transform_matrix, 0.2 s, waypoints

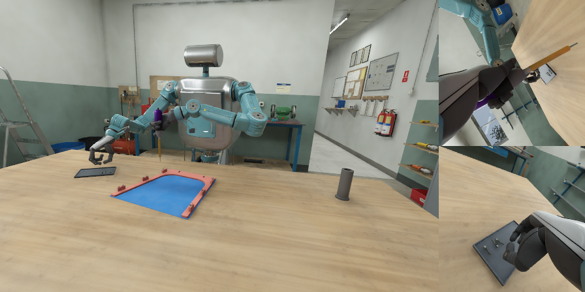R 627 -226 31, 13 26 -96, 91 -42 1, 0, tips 17 37 106, 19 57 108, 6 44 74. L 539 -35 205, 87 -31 -37, 36 93 6, 0, tips 66 -95 79, 21 -30 75, 5 -27 63. Base. Camera 1187 598 353, -89 -40 -24, -42 91 4
right matrix: 0.397 0.908 0.135 0.627 0.870 -0.419 0.260 -0.226 0.292 0.014 -0.956 0.031; gripper: 0.000; thumb: 0.017 0.037 0.106; index: 0.019 0.057 0.108; middle: 0.006 0.044 0.074
left matrix: -0.328 0.360 0.873 0.539 0.189 0.931 -0.313 -0.035 -0.926 0.062 -0.374 0.205; gripper: 0.000; thumb: 0.066 -0.095 0.079; index: 0.021 -0.030 0.075; middle: 0.005 -0.027 0.063
base: 0.000 0.000 0.000

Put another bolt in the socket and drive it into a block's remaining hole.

right matrix: 0.397 0.908 0.135 0.626 0.870 -0.419 0.259 -0.226 0.292 0.015 -0.956 0.032; thumb: 0.017 0.037 0.107; index: 0.018 0.057 0.108; middle: 0.006 0.043 0.074
left matrix: -0.332 0.361 0.872 0.542 0.190 0.931 -0.313 -0.019 -0.924 0.062 -0.378 0.201; thumb: 0.065 -0.095 0.080; index: 0.022 -0.030 0.067; middle: 0.006 -0.032 0.057
